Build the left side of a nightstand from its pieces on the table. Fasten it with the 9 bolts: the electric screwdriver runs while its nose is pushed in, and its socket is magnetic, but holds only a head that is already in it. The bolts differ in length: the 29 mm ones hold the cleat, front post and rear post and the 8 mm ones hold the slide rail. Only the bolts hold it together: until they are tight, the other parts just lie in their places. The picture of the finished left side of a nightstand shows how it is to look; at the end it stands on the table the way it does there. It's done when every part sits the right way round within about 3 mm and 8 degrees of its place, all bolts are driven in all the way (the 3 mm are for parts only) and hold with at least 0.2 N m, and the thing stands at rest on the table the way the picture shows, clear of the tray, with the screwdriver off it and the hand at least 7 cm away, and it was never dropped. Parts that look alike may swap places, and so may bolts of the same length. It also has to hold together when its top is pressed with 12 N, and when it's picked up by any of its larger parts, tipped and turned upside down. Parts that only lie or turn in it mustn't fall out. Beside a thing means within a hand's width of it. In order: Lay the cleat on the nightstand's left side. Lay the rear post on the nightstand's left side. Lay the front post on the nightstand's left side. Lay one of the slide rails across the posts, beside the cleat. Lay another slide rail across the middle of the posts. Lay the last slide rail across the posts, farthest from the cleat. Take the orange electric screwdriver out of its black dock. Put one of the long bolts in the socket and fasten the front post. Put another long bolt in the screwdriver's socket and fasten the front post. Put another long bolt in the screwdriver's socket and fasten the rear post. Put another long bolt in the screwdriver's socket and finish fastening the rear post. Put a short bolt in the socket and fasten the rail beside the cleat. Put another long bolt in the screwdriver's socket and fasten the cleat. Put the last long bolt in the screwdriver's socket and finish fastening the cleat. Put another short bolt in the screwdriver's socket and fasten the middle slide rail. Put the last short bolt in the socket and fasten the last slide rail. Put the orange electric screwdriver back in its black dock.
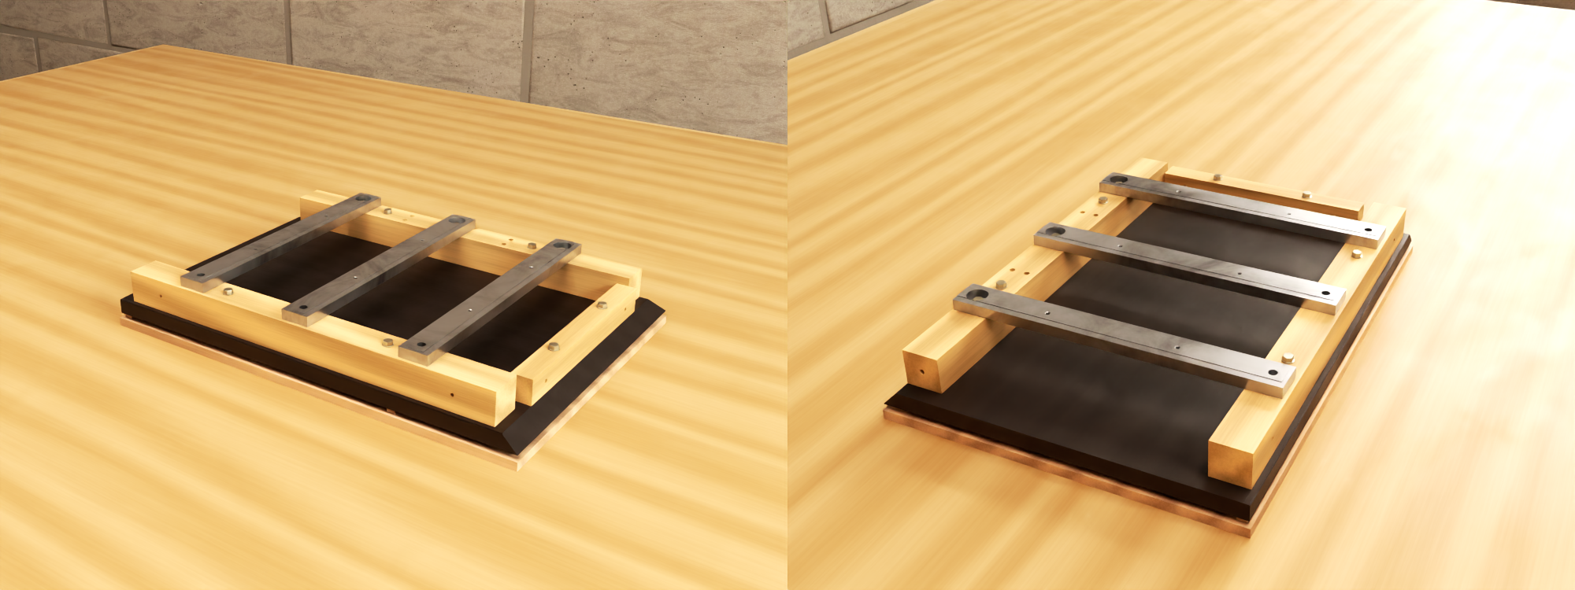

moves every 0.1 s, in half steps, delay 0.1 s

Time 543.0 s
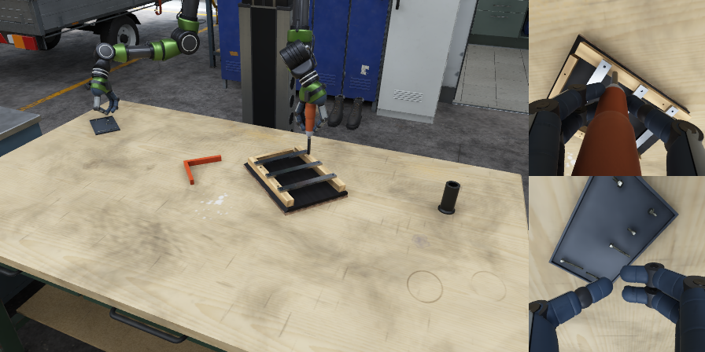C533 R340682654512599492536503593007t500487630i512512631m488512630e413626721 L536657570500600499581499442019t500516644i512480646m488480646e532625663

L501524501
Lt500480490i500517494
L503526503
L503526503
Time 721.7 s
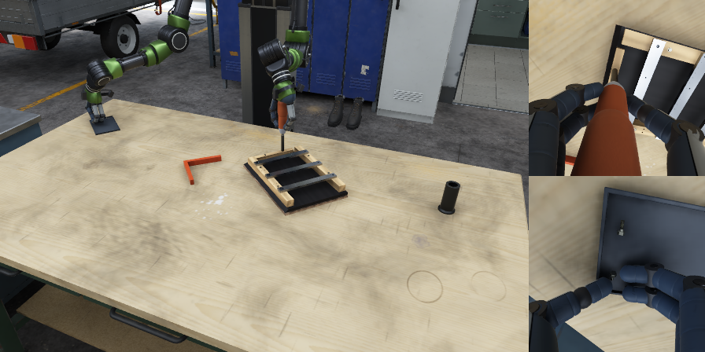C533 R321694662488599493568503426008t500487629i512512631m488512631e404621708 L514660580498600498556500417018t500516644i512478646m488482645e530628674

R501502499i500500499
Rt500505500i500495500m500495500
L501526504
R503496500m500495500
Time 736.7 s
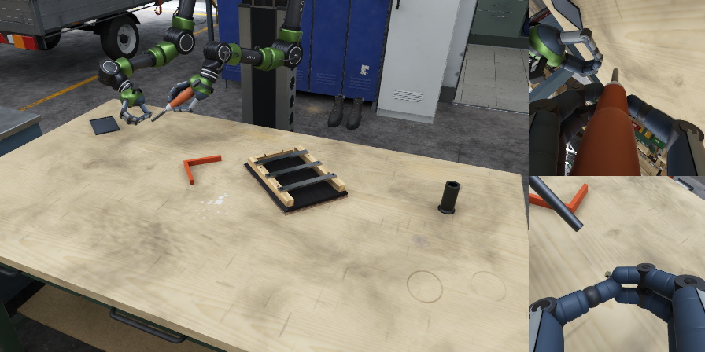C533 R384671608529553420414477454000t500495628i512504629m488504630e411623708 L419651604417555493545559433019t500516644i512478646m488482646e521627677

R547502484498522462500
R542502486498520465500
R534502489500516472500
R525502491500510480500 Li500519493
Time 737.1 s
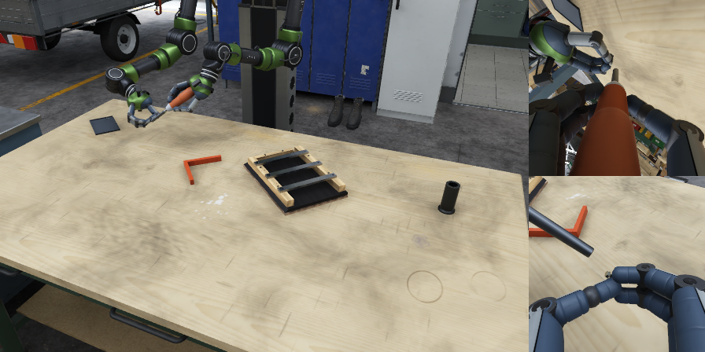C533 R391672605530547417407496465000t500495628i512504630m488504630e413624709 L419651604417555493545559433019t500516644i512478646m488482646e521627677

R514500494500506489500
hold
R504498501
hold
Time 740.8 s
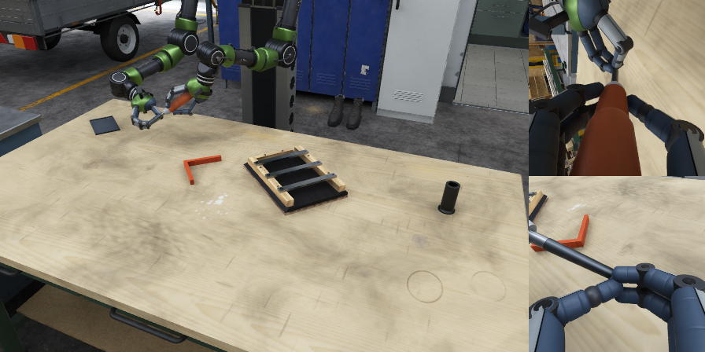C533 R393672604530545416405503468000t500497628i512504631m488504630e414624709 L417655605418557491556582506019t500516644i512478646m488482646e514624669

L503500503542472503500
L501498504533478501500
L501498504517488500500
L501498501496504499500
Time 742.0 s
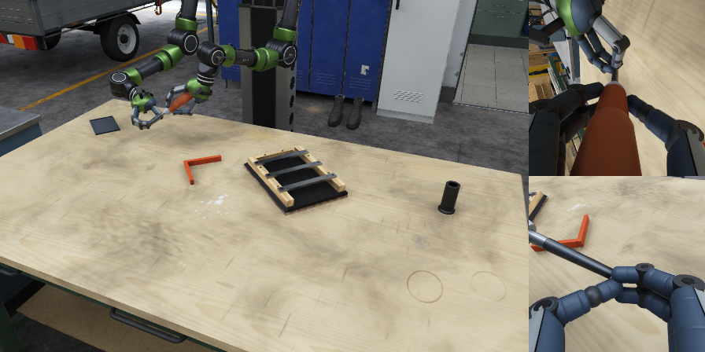C533 R393672604530545416405503468000t500497628i512504631m488504631e414624709 L417655605417556492556580481019t500516644i512478646m488482646e515625671

Ri500497498 L500498503453530496500
L500498503453530496500
L500496503456530496500
Rt500499500i500499499m500499499 L500496500456532496500
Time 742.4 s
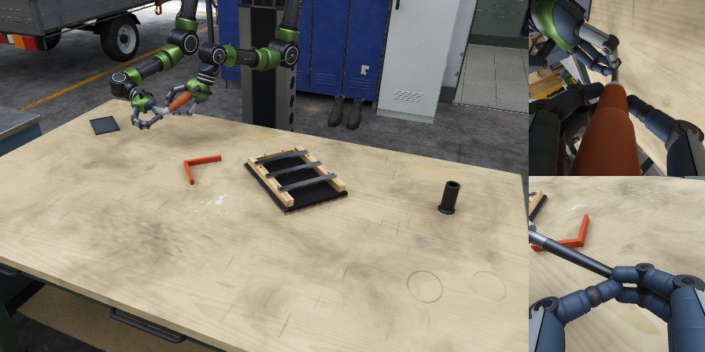C533 R393672604530545416405503468000t500497628i512504631m488504631e414624709 L417655605417556492552571453019t500516644i512478646m488482646e518626674

L499496501456530496500
Rt500503498i500496498m500496498 L500498500466524497500
Rt500504498m500495498
Rt500503499i500497498m500496498
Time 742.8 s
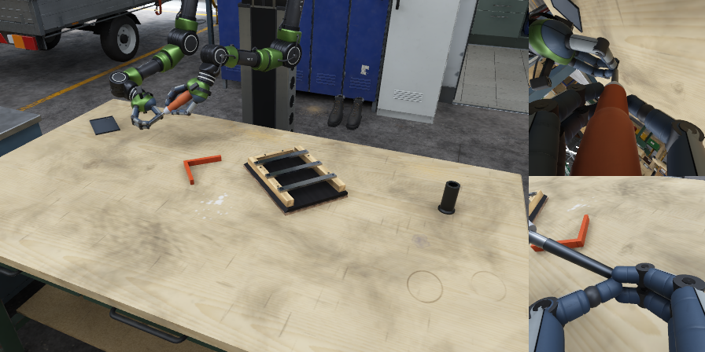C533 R393672604530545416405503468000t500497628i512504631m488503630e414624709 L417655605417556493546559434019t500516644i512478646m488482646e520627676

Rt500502499m500497499
Ri500497498
Rt500503498i500496498m500496498
hold
Rt500504498
hold
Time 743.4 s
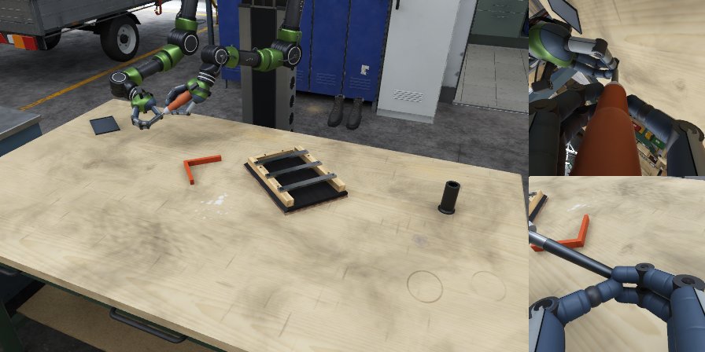C533 R393672604530545416405503468000t500497628i512504631m488503631e414624709 L417655605417555493545558432019t500516644i512478646m488482646e520627677

Rt500503498
R503496500t500502499i500497498m500497498
hold
R503498500
R500500500t500501500m500497499
Ri500498499
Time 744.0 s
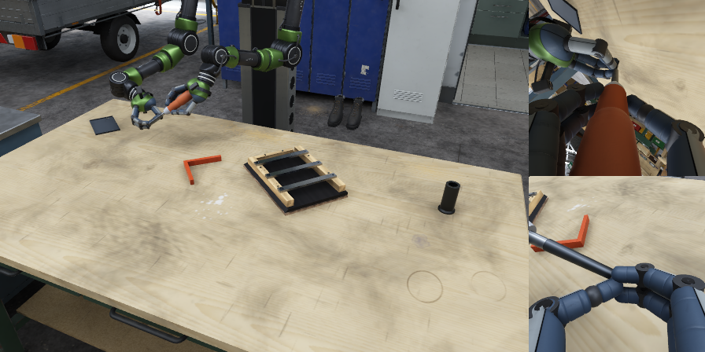C533 R393672604530545416405503468000t500497628i512504631m488504631e413624709 L417655605417555493545558432019t500516644i512478646m488482646e520627677

R497500500
R497502500
R494504500
R494506500t500498501i500501500m500500499
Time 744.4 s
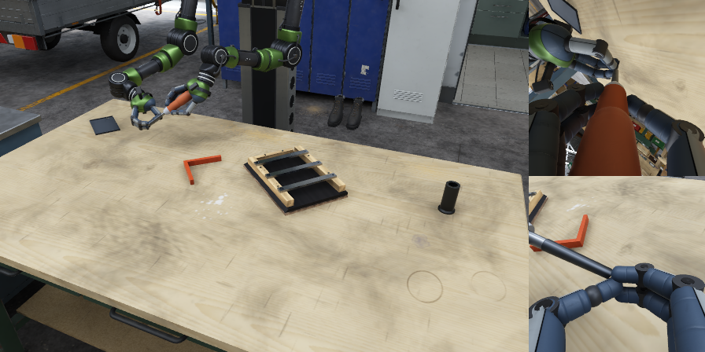C533 R393673604530545416405502468000t500497629i512503631m488504631e413623709 L417655605417555493545558432019t500516644i512478646m488482646e520627677

R493508501t500501499i500498498m500497498
R494508506
R494508509t500499500i500500499m500500499
R496510510t500499500i500501500
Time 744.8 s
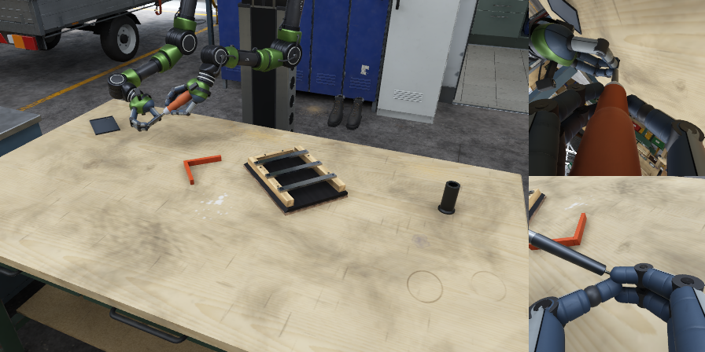C533 R391674604530545416405503468000t500496629i512503630m488504631e412623708 L417655605417556493545558432019t500516644i512478646m488482646e520627676

R496508510i500501501
Rt500501500m500499500
hold
Ri500499500
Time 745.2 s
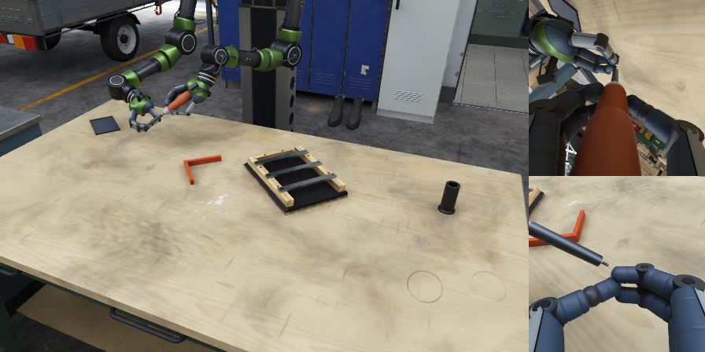C533 R390675605530545416405503468000t500496629i512504631m488504631e411623708 L417655605417555493545558432019t500516644i512478646m488482646e520627676

Ri500499500
Rt500499500i500500499
Ri500501500
hold
Rt500501500i500499500m500499499
Ri500499500
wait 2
Ri500501500
R500498503499498501500t500501499i500500499 L504496501
R494498503500496506500t500502498i500499499m500498498 L507492501
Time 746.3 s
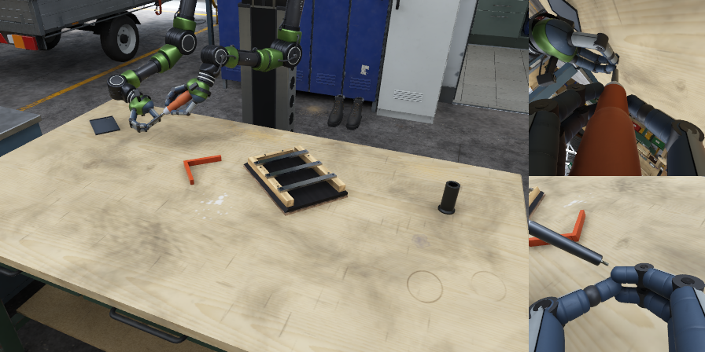C533 R391675605530545416405503468000t500496629i512504630m488504631e411623708 L417655605417555493545558432019t500516644i512478646m488482646e520627677

R486496506500492511500t500503498i500498499m500497498 L516488501
R472494509501486518500t500505496i500496498m500495497 L524482501
R460492511503482525500 L534478500500498497500
R452490514504476533500t500501499i500500499m500499499 L547476490500498494500
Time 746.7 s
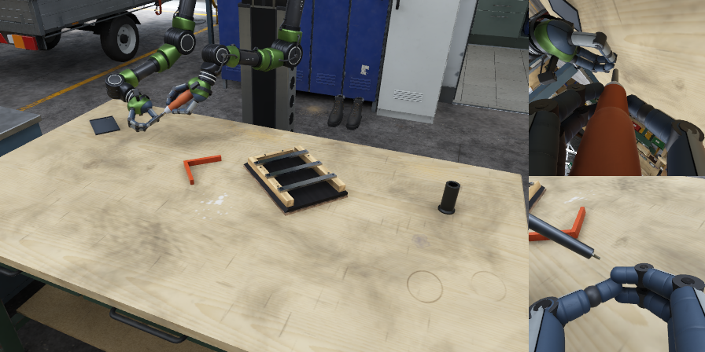C533 R388675606531547417407496463000t500497628i512502629m488503630e409622706 L419653605417555493545558432019t500516644i512478646m488482646e521627677

R445490516503474537500t500494501i500506501m500505500 L558476476503498489500
R442488516503472540500t500492502i500509502m500507501 L569478459504496484500
R442490516504472541500t500492502 L575480445506494477500
R442490516504470541500t500495501i500505501m500505501 L580484436506492475500
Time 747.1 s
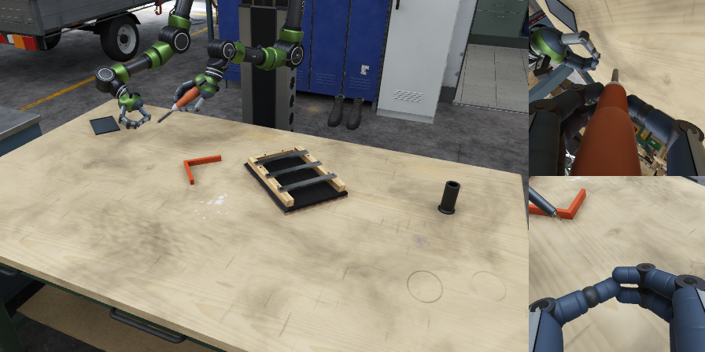C533 R379674608532554422416479450000t500492629i512508630m488508630e404619703 L428650600421561492550556434019t500516644i512478646m488482646e522627676

R442490516506470540500 L583484430506492472500
R444492517506470540500 L586484428504492470500
R442490516504472541500t500499500i500501500 L586484425506492469500
R442490516504472541500 L587484423506492469500
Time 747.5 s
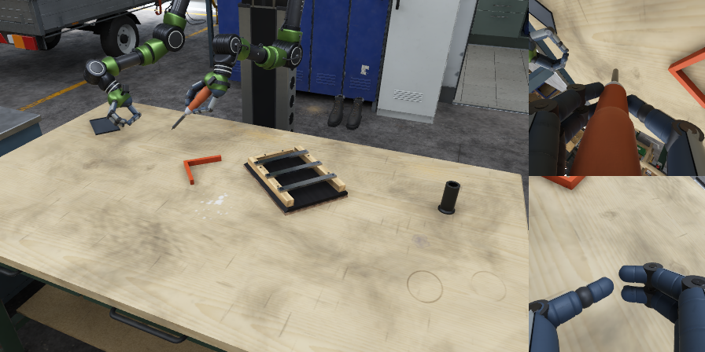C533 R369673611532563429431464437006t500488629i512511631m488511631e400616699 L441648589431572491561550438019t500516644i512478646m488482646e519625669

R442490516504472541500 L589484422507492470500
R443490514504472541500 L587486423507492470500
R443490514504472541500 L585484423506492469500
R443490514503470540500 L583484425506492469500
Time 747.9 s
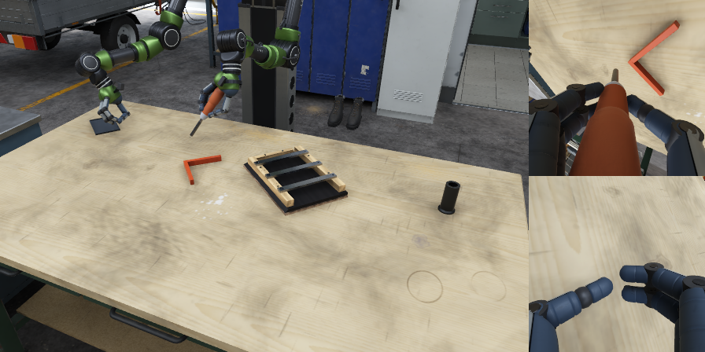C533 R360672613527571435452452427007t500487630i512511631m488511631e397614697 L455646576444583491571541442019t500516644i512478646m488482646e516622659

R445492519504470538500 L582484423506492469500
R446492523507470538500 L585486423506492469500
R448494533510472535500 L587486426504492470500
R454500550516472530500 L587486426504492470500
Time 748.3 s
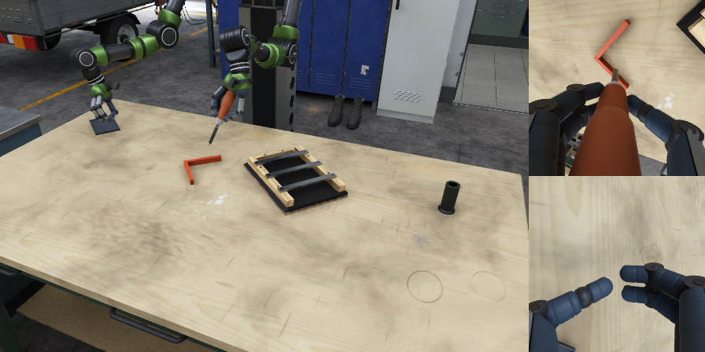C533 R351672616522578441475446420007t500487630i512511631m488511631e395613696 L468645564460591492579530447019t500516644i512478646m488482646e514617649

R459508567521472524500 L589486425506492472500
R465512584530472518500 L585486423507492470500
R468516595534472514500 L583486425506492469500
R469516602538472513500 L583486425506492469500
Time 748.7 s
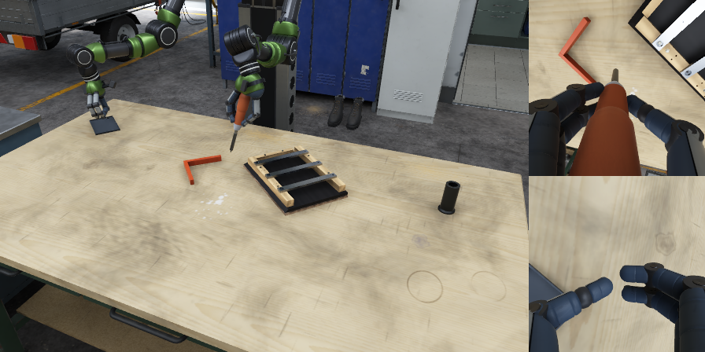C533 R344673627520587454495454411007t500487630i512511631m488511631e395613697 L482643552475597494585519451019t500516644i512478646m488482646e514611638

R472518605538470513500 L583488428504492470500
R474518606538470513500 L580490430504492473500
R472518608537472511500 L569498439504494476500
R472520608537472511500 L554508457501496482500
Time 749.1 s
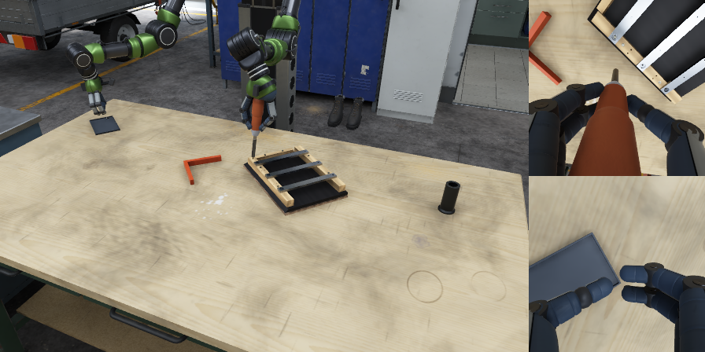C533 R339677644520595476513473405007t500487630i512511631m488511631e395614699 L495642540491600496589507455019t500516644i512478646m488482646e514603628

R472520605537472511500 L537520472501498487500
R475520599537474511500 L520530486
R479516589533476510500 L511532494
R483510571525482508500 L506528500
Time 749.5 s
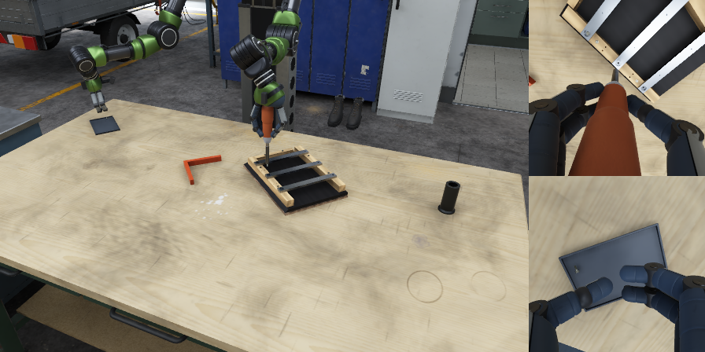C533 R334680660516599498528493404007t500487630i512511631m488511631e396615701 L501646535498600498590501456019t500516644i512478646m488482646e514601626

R489506548517488506500 L504520501
R494502528
hold
hold
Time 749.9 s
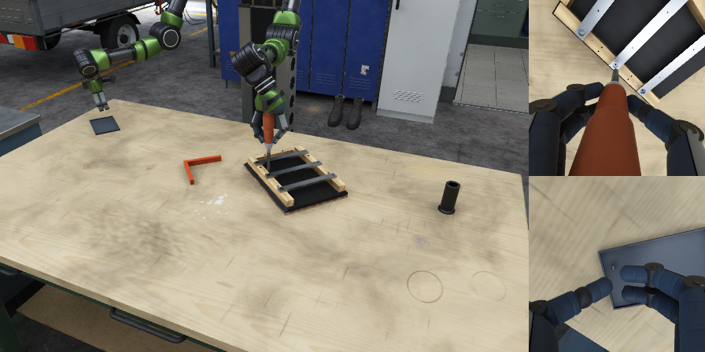C533 R332681668513599508535503406007t500487630i512511631m488511631e397616703 L502650535498600498590501456019t500516644i512478646m488482646e514601626

hold
L500496503
hold
hold
hold
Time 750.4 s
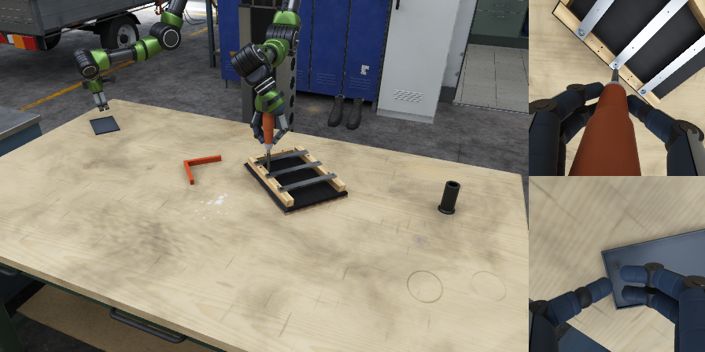C533 R332681668513599508535503406007t500487630i512511631m488511631e397616703 L501650535498600497590501456019t500516644i512478646m488482646e514601626

hold
hold
hold
hold
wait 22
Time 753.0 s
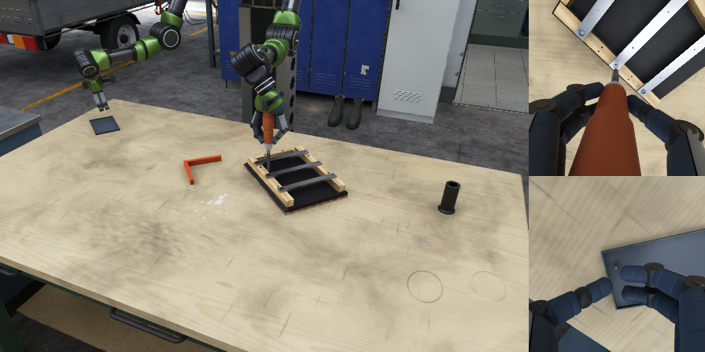C533 R332681668513599508535503406007t500487630i512511631m488511631e397616703 L501650535498600497590501456019t500516644i512478646m488482646e514601626

hold
hold
hold
hold
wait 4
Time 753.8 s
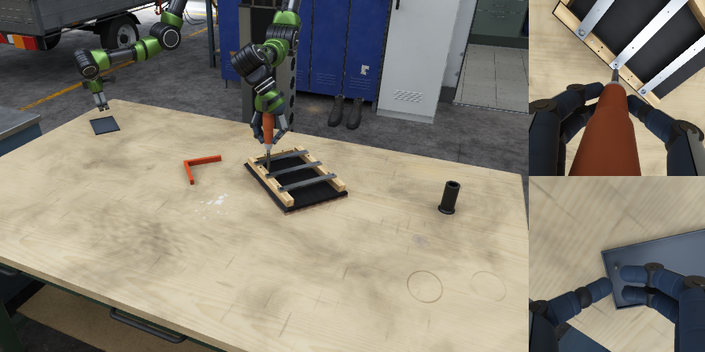C533 R332681668513599508535503406007t500487630i512511631m488511631e397616703 L501650535498600497590501456019t500516644i512478646m488482646e514601626

hold
hold
hold
hold
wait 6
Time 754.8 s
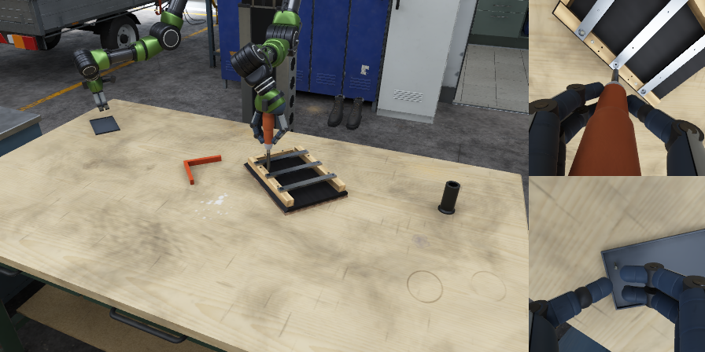C533 R332681668513599508535503406007t500487630i512511631m488511631e397616703 L501650535498600497590501456019t500516644i512478646m488482646e514601626

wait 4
L503498503
L503502506
L503506508
L504508510
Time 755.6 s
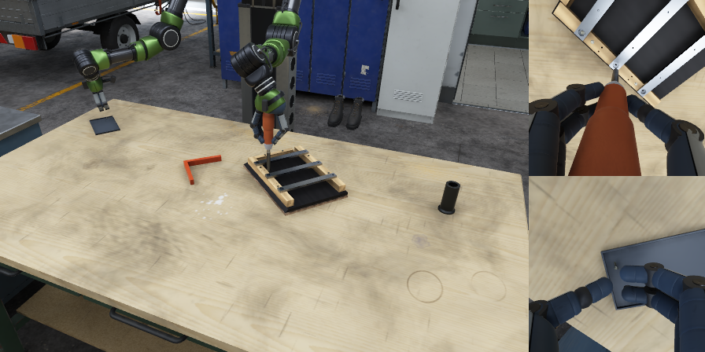C533 R332681668513599508535503406007t500487630i512511631m488511631e397616703 L502650535498600498590501456019t500516644i512478646m488482646e514602626

L504508510
L503510508
L501510507
L501510504
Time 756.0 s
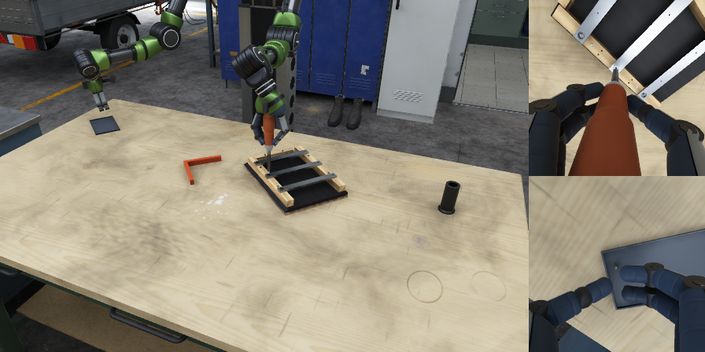C533 R332681668513599508535503406007t500487630i512511631m488511631e397616703 L502652536498600497590501456019t500516644i512478646m488482646e514603627

L501508501
L501508501
L501506501
L501504501
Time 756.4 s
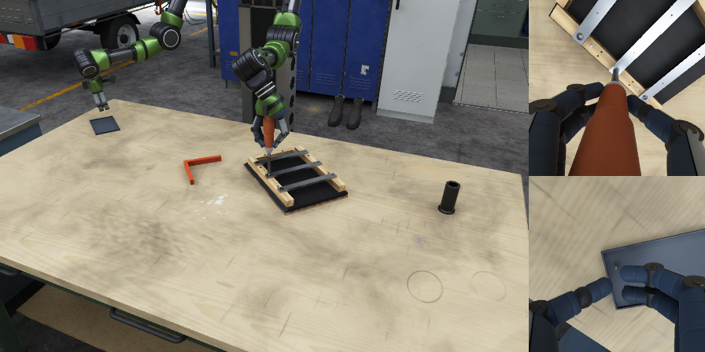C533 R332681668513599508535503406007t500487630i512511631m488511631e397616703 L502654536498600498590501456019t500516644i512478646m488482646e514603628

L501502501
L501502501
L501502501
L501502501
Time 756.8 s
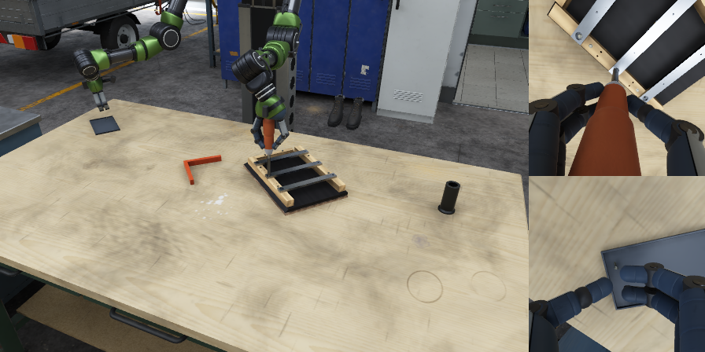C533 R332681668513599508535503406007t500487630i512511631m488511631e397616703 L502655536498600497590501456019t500516644i512478646m488482646e514603627

L501502501
L501502501
L503502503
L503504503i500520493
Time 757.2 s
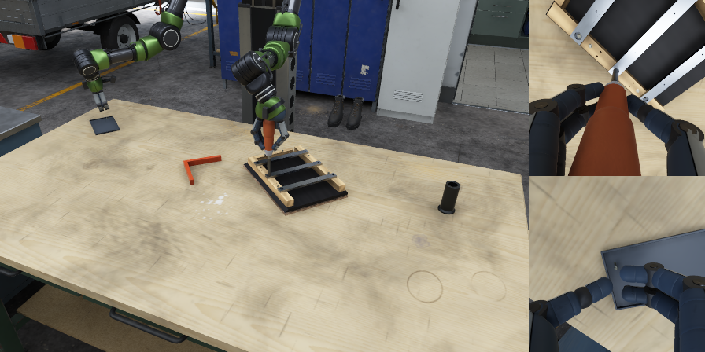C533 R332681668513599508535503406007t500487630i512511631m488511631e397616703 L502656536498600497590501456018t500516644i512478646m488482646e514603627

hold
L501496501
L501496501
hold
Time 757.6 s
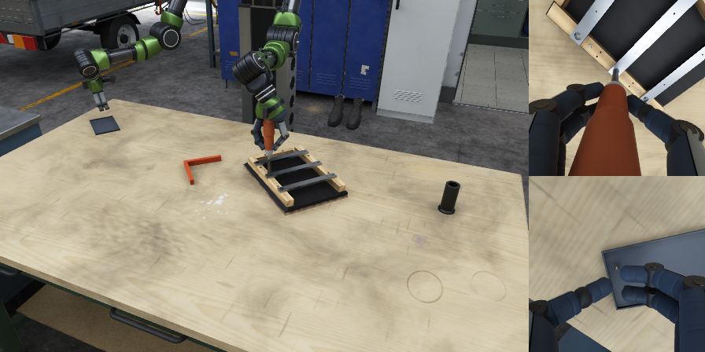C533 R332682669513599508535503406007t500487630i512511631m488511631e397616703 L502656536498600497590501456018t500516644i512478646m488482646e514603627

hold
Lt500481492
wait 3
L501500501
hold
L503502503
hold
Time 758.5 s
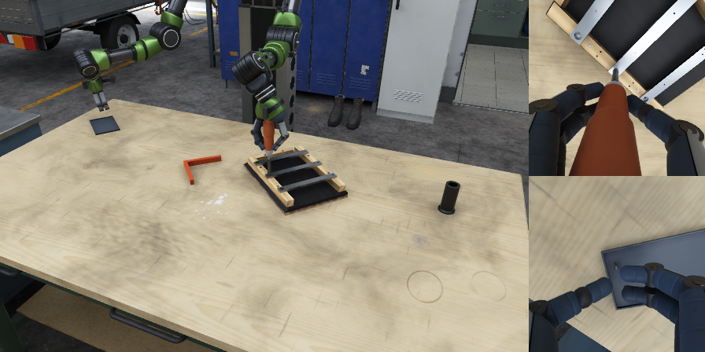C533 R332681669513599508535503406007t500487630i512511631m488511631e397616703 L502656536498600497590501456019t500516644i512478646m488482646e514603627

hold
hold
L501502501
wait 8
L503506503t500489496i500511497m500508497
Lt500499500i500501500m500501500
L501508504t500501500i500499500m500499500
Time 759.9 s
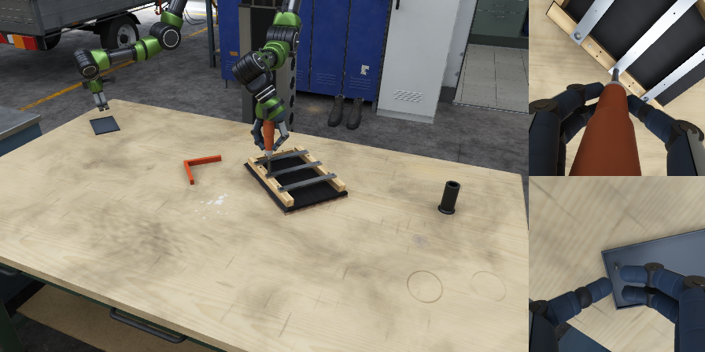C533 R332681669513599508535503406007t500487630i512511631m488511631e397616703 L502656536498600497590501456019t500516644i512478646m488482646e514603627

L503506503501500499500t500503500i500498500m500498500
L503506506504500499500t500503500i500497500m500496500
L503504506506500497500t500507500i500495500m500495500
Lt500507501m500494501
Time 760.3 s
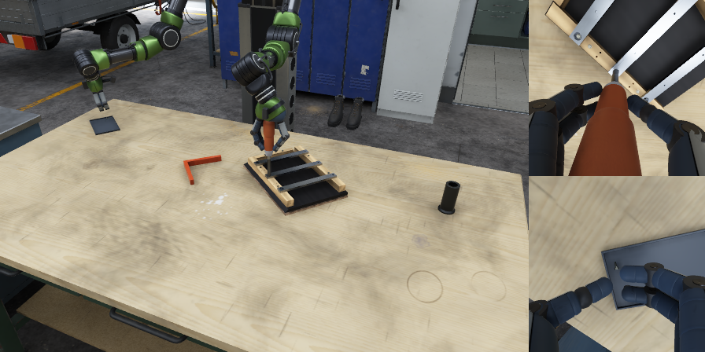C533 R332681669513599508535503406007t500487630i512511631m488511631e397616703 L502656536499600498590501456025t500520644i512475646m488479646e514602627

Li500499500
Lt500503501i500501500m500498501
hold
Lt500496500i500504500m500505500
Li500504500
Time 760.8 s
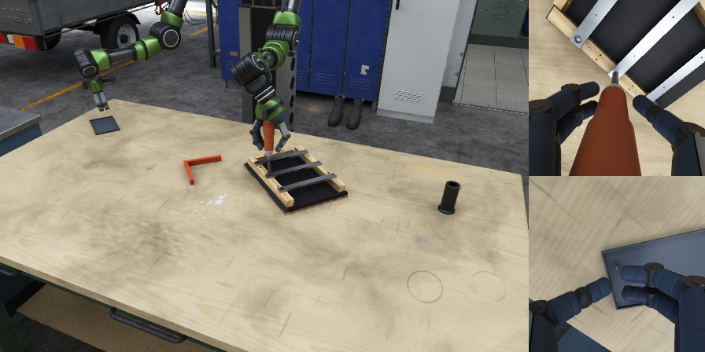C533 R332681669513599508535503406007t500487630i512511631m488511631e397616703 L502656536499600500590500456035t500526645i512474646m488474647e514602626

Lt500495500i500504500m500505500
Lt500496500i500504500m500505500
Lt500496500i500504500m500501500
Lt500495500i500505500
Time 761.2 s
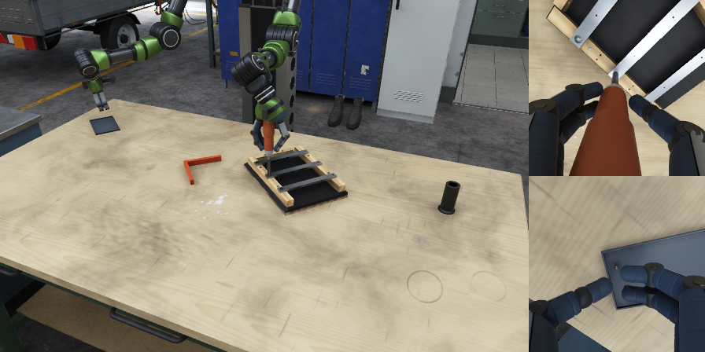C533 R332681669513599508535503406007t500487630i512511631m488511631e397616703 L502656536499600500590500456025t500520645i512478646m488478647e514602626

Lt500496500i500499500m500500499
Lt500498499i500503499m500505499
Lt500489496i500510497m500512497
Lt500481491i500517494m500518494
Lt500479490i500519493m500519493
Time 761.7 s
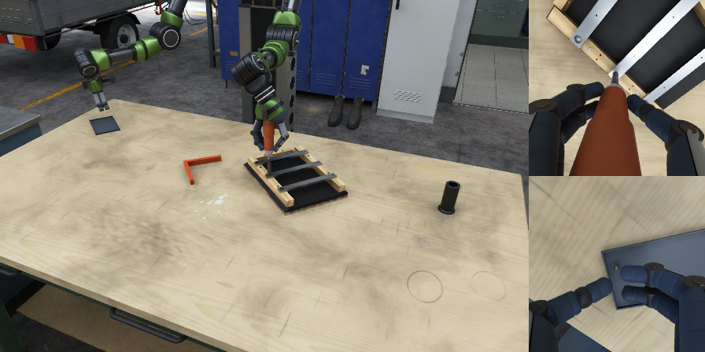C533 R332681669513599508535503406007t500487630i512511631m488511631e397616703 L502656536499600500590501456020t500517645i512479646m488480647e514602626

Lt500479490i500519493m500519493
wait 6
L503506503
L503512503
L503518503
L503522503
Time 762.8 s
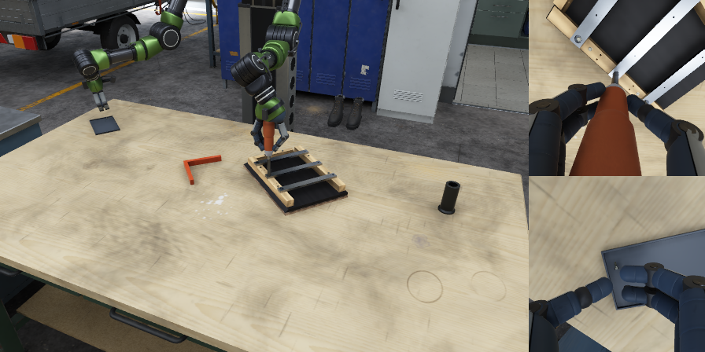C533 R332681669513599508535503406007t500487630i512511631m488511631e397616703 L502657536499600500590501456019t500517644i512480646m488480646e514602626

L503522503
L503524503
L503526503
L503528503i500518494
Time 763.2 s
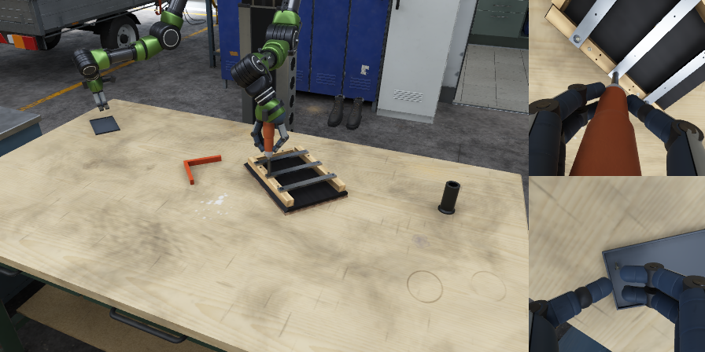C533 R332681669513599508535503406007t500487630i512511631m488511631e397616702 L502658536499600499590500456019t500516644i512480646m488480646e514601626

hold
L504530504
hold
hold
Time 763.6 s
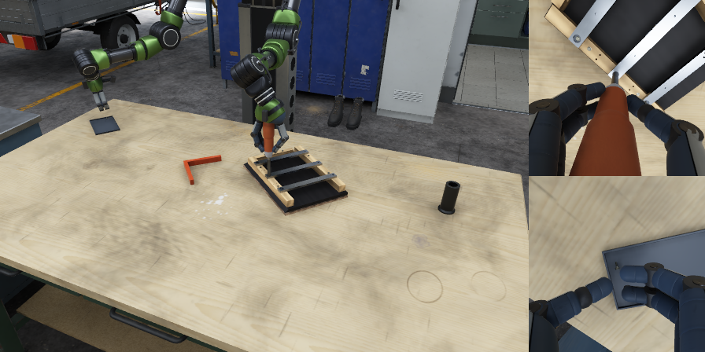C533 R332681669513599508535503406007t500487630i512511631m488511631e397616702 L502658536499600500590500456019t500516644i512480646m488480646e514601626

hold
hold
hold
hold
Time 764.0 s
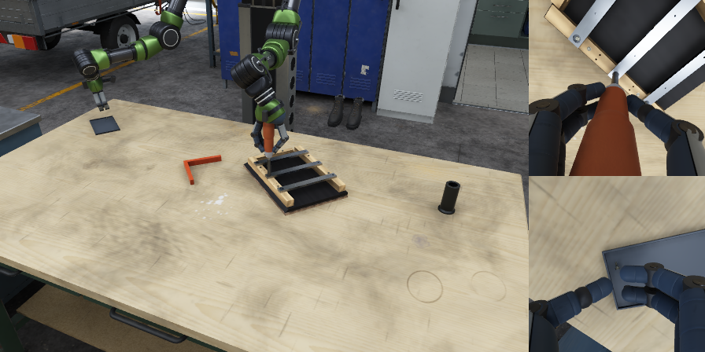C533 R332681669513599508535503406007t500487630i512511631m488511631e397616702 L502658536499600500590500456019t500516644i512480646m488480646e514601625

hold
hold
hold
R503500500 L503528506
